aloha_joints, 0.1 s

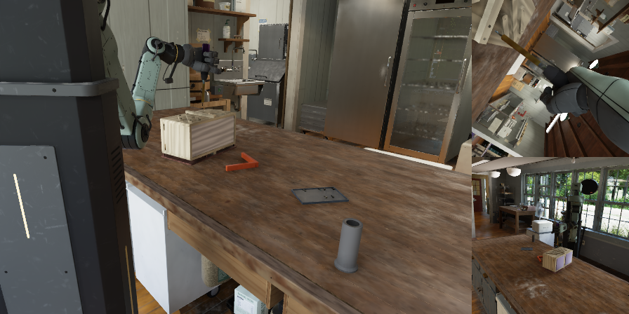R joints 7 25 114 -57 -73 -55, 625 -300 368, -15 -98 -10, 99 -15 -6, 0, tips 44 76 123, 27 49 78, 7 49 77, -13 45 71. Torso joints 582. Base. Camera -622 -312 425, 95 -3 -32, -3 -100 2
[0.129, 0.444, 1.982, -0.999, -1.274, -0.961, 0.00, 0.044, 0.076, 0.123, 0.027, 0.049, 0.078, 0.007, 0.049, 0.077, -0.013, 0.045, 0.071, 0.582, 0.000, 0.000, 0.000]

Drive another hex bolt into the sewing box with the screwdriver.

[0.072, 0.390, 1.975, -1.048, -1.199, -0.922, 0.00, 0.043, 0.078, 0.122, 0.028, 0.056, 0.071, 0.007, 0.056, 0.072, -0.014, 0.048, 0.067, 0.582, 0.000, 0.000, 0.000]
